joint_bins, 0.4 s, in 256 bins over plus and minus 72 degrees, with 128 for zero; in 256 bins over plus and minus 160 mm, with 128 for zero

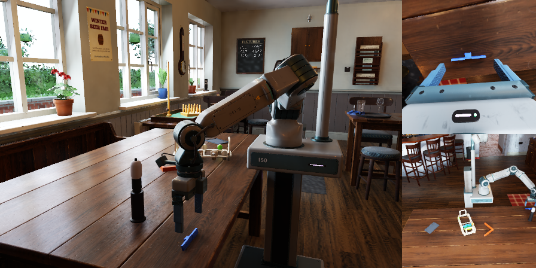R joints -13 68 -55 81 -120 -62 39, 634 -188 68, 0 0 -100, -100 6 0, 110. Torso joints 530. Base. Camera 1333 97 444, -92 -33 -19, -34 94 0

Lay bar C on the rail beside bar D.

128 129 128 128 128 129 128 255 128 128 128 128
